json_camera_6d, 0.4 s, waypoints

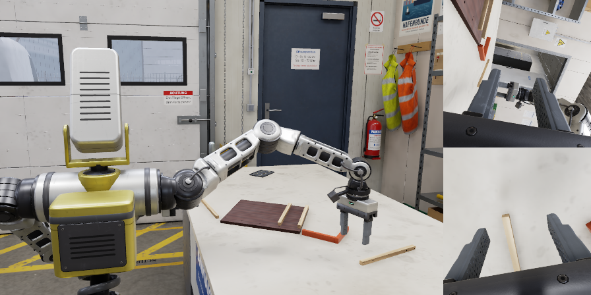R 404 268 1079, 0 98 18, -51 -15 85, 69. L -94 181 1279, 98 -3 20, 0 -99 -17, 40. Base. Camera 1301, 0 -98 -17
{"right": {"position": [0.404, 0.268, 1.079], "rotation": [-0.862, 0.092, -0.499, -0.507, -0.154, 0.848], "gripper": 0.069}, "left": {"position": [-0.094, 0.181, 1.279], "rotation": [-0.199, -0.166, 0.966, 0.002, -0.986, -0.169], "gripper": 0.040}, "base": [0.000, 0.000, 0.000]}

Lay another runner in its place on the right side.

{"right": {"position": [0.411, 0.274, 1.056], "rotation": [-0.900, 0.079, -0.429, -0.436, -0.165, 0.885], "gripper": 0.074}, "left": {"position": [-0.094, 0.182, 1.279], "rotation": [-0.199, -0.167, 0.966, 0.002, -0.986, -0.170], "gripper": 0.040}, "base": [0.000, 0.000, 0.000]}
